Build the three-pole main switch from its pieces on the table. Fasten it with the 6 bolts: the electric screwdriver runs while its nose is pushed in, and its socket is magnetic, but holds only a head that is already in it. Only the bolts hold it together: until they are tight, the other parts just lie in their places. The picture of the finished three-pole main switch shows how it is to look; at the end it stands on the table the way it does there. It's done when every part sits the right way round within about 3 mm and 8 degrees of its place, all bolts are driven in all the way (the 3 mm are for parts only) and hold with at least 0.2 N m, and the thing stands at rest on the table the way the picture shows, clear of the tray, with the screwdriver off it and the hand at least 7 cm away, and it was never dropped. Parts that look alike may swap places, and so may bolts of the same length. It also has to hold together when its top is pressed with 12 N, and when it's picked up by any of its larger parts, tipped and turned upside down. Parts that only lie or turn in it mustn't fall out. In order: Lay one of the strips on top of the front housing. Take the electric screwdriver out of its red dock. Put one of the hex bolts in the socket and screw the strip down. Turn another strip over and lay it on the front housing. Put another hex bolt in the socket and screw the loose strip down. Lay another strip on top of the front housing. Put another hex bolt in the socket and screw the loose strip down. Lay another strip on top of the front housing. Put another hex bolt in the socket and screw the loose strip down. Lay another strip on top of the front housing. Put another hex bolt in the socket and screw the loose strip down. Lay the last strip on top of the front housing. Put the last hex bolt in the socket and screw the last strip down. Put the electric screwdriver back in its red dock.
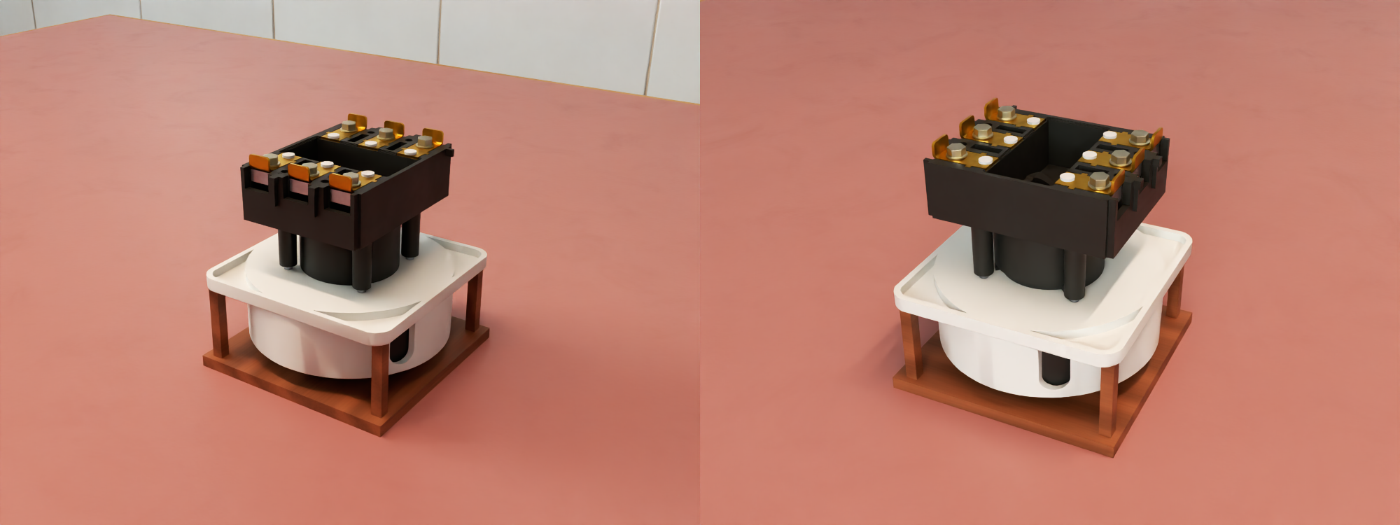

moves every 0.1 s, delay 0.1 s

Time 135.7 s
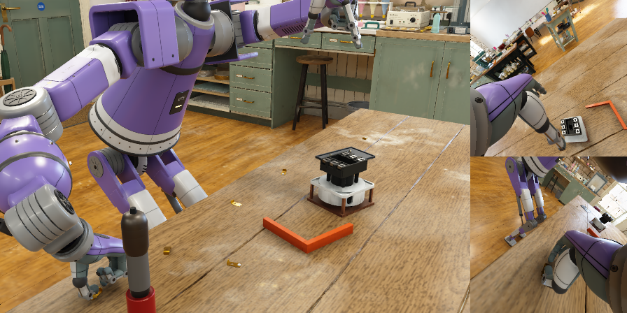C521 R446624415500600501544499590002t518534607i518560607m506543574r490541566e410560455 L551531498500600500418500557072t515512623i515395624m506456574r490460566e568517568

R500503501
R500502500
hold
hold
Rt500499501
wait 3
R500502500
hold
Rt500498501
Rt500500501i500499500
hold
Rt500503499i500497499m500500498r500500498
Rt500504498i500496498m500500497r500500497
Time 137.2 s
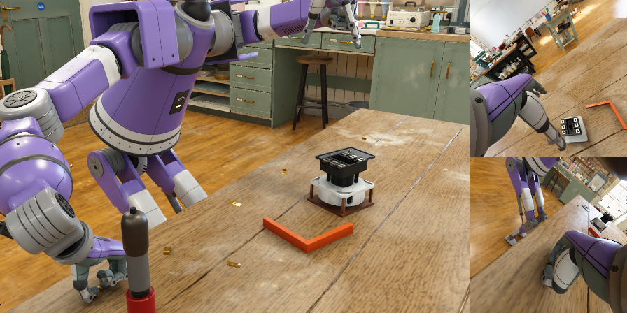C521 R446625416500600500544500590001t518535606i518559607m506543574r490541566e410561455 L551531498500600500418500557072t515512623i515395624m506456574r490460566e568517568

Rm500500497r500500497
Rm500500497r500500497
Rt500501500i500499500m500500497r500500497
Rt500501500i500499500m500500497r500500497
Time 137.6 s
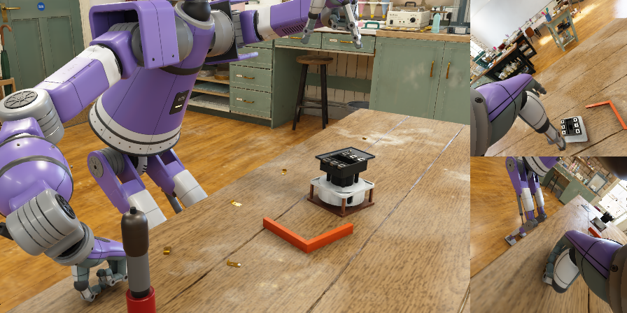C521 R446625416500600501544500590000t518539604i519556606m506543570r490541562e410561455 L551531498500600500418500557072t515512623i515395624m506456574r490460566e568517568

Rt500500501i500499501m500500497r500500497
Rt500501500i500499500m500500497r500501497
Rt500502500i500498500m500500497r500501497
hold
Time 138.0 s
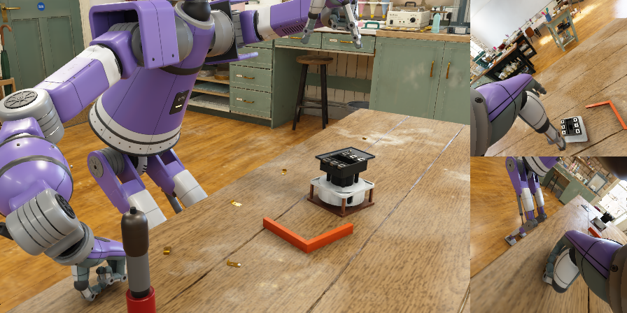C521 R446625416500600501544500590000t518540604i519554606m507543566r490541558e410561455 L551531498500600500418500557072t515512623i515395624m506456574r490460566e568517568

Rt500502500m500501498r500501498
R500501500i500498500
Rt500503499m500501499r500501499
hold
R500500500i500497499
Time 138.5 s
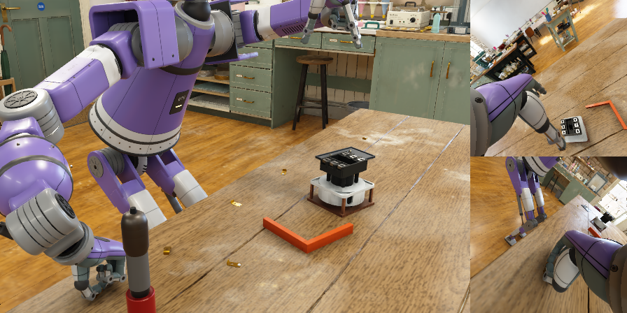C521 R446625416500600501544500590000t517541605i519554606m507545563r490543556e410561455 L551531498500600500418500557072t515512623i515395624m506456574r490460566e568517568

R501495501
R504488503500501499500
R512483509t501503499
R520481515501502499500e491485501
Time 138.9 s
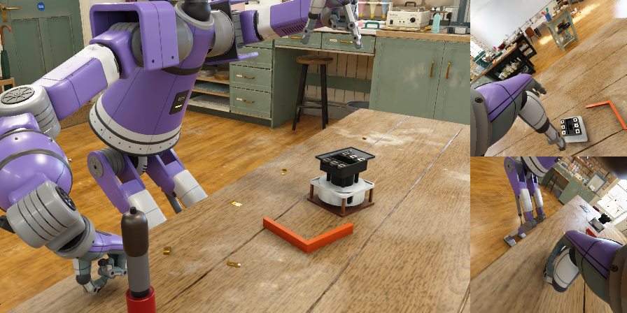C521 R448622417500600500545499589000t517541605i519554607m507545563r490543556e409559455 L551531498500600500418500557072t515512623i515395624m506456574r490460566e568517568

R528480520502504499500
R534479523502505498500i501497498
R539479527503505498500
R540480528503505497500e498495499
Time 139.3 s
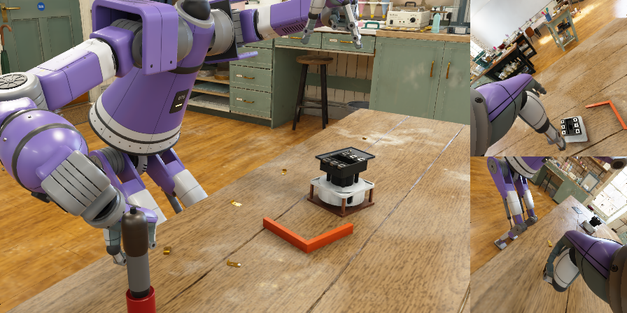C521 R460613426502600502549497587000t518541605i519554607m507545563r490543556e405554456 L551531498500600500418500557072t515512623i515395624m506456574r490460566e568517568

R541481528502506497500
R541482528502506497500
R540483527503505497500
R541486527503505497500
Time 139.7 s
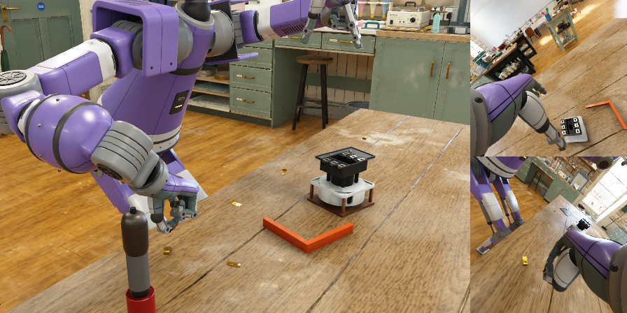C521 R478605438505600505556493583000t518541605i520554607m507545563r490543556e405552455 L551531498500600500418500557072t515512623i515395624m506456574r490460566e568517568

R542486527502506497500
R542486528502506497500
R542487528502505497500
R542488527502505497500
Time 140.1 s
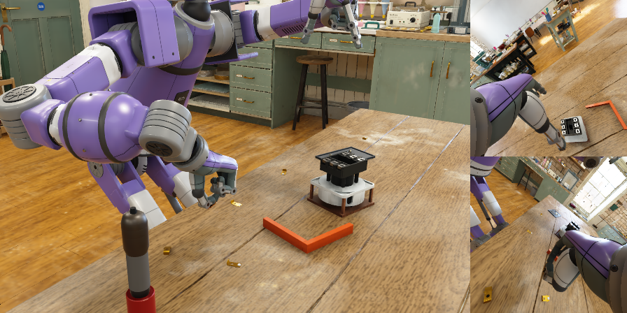C521 R495600450508599508562489578000t518541605i520554607m507545563r490543556e411559454 L551531498500600500418500557072t515512623i515395624m506456574r490460566e568517568

R542488527502505497500
R542489528502506496500
R542490529502506496500
R542490529502506497500
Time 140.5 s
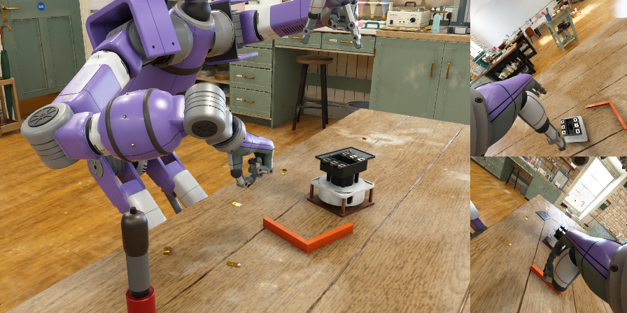C521 R513595462513599509568484572000t518541605i520554607m507545563r490543556e422567453 L551531498500600500418500557072t515512623i515395624m506456574r490460566e568517568

R542491529502505497500
R543492530502505497500
R542493529501506497500
R543493530501506496500
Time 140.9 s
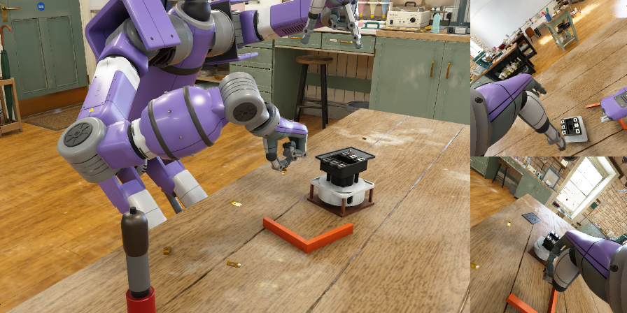C521 R531591475517598511572480566000t518541605i520554607m507545563r490543556e437574453 L551531498500600500418500557072t515512623i515395624m506456574r490460566e568517568

R542494529501506496500
R542496530502506496500
R541498530502506496500
R541500530501506497500
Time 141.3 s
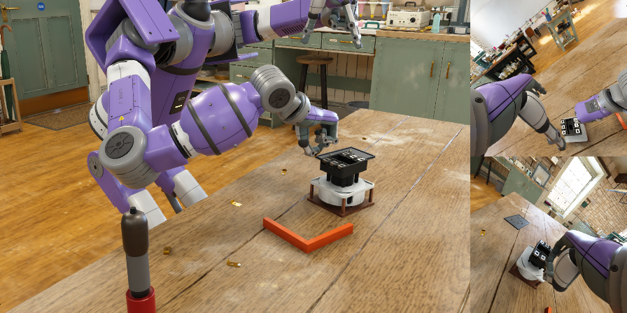C521 R550589488523597511577475559000t518541605i520554607m507545563r490543556e454579456 L551531498500600500418500557072t515512623i515395624m506456574r490460566e568517568

R541501529501507497500
R540503527501507496500
R534506523501505496500
R527509518500504497500
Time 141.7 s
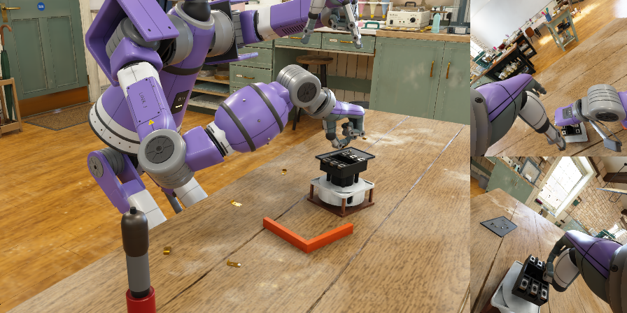C521 R567589501528595511581471551000t518541605i520554607m507545563r490543556e470583463 L551531498500600500418500557072t515512623i515395624m506457574r490460566e568517568

R517511511
R508512505
R503508501
Ri500497498
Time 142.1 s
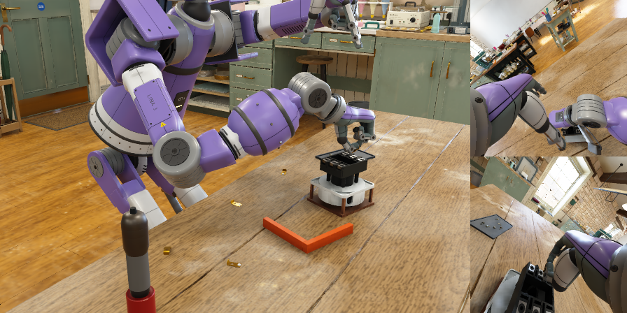C521 R573593505530595510581469549000t518541605i520554607m507545563r490543556e475585468 L551531498500600500418500557072t515512623i515395624m506456574r490460566e568517568

hold
hold
hold
hold
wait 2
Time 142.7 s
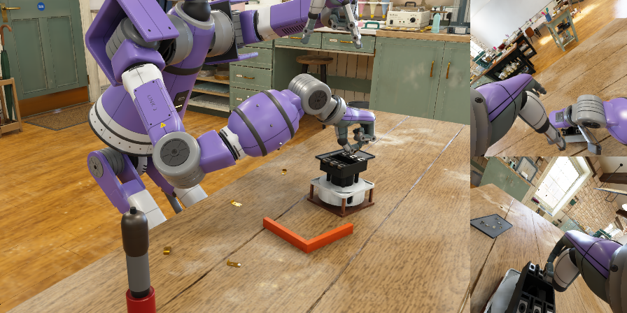C521 R573594505530595510581469549000t518541605i519554607m507545563r490543556e475586468 L551531498500600500418500557072t515512623i515395624m506456574r490460566e568517568

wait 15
R499501500
R498505501500499498500
R498507501499499497500
R499505501499499498500
R500503501
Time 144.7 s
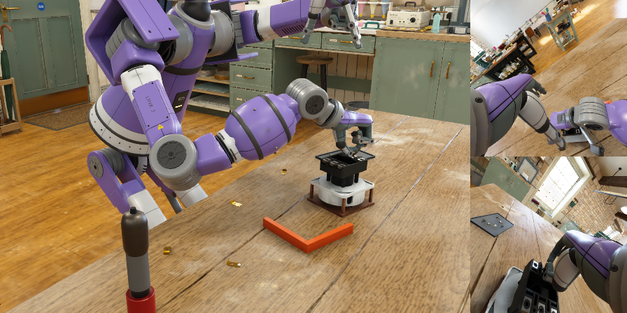C521 R573596505533594509580467551000t518541605i519554607m507545563r490543556e474587469 L551531498500600500418500557072t515512623i515395624m506456574r490460566e568517568

hold
R500502500
R500501500501501500500
R500501501501502501500
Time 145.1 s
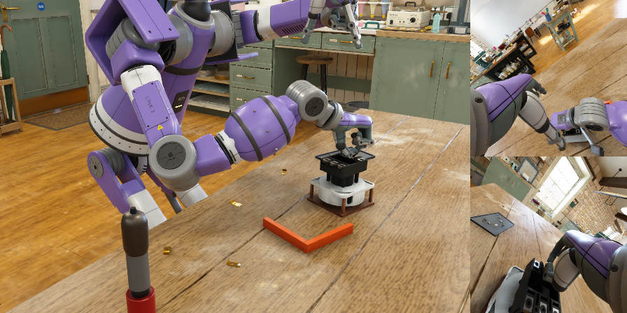C521 R573596505533594509580467551000t518541605i519554607m507545563r490543556e473587469 L551531498500600500418500557072t515512623i515395624m506456574r490460566e568517568

R499500502501502501500
R499500501502500502500
R500501500503499504500i501496498
R501501499503498506500t501502499
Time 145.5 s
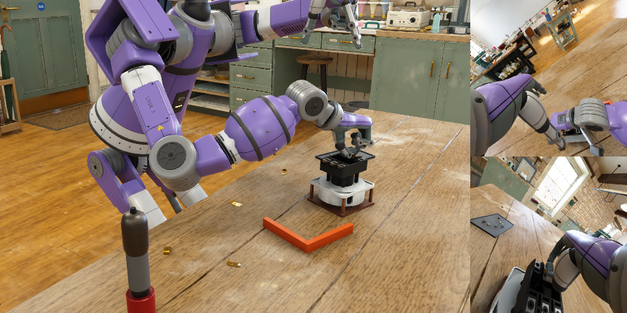C521 R572596506530595512581468549000t518541605i519554607m507545563r490543556e473587469 L551531498500600500418500557072t515512623i515395624m506456574r490460566e568517568

R502501499502497508500
R502501499501497508500
R501502499499499507500
R500501500498500505500t500503499
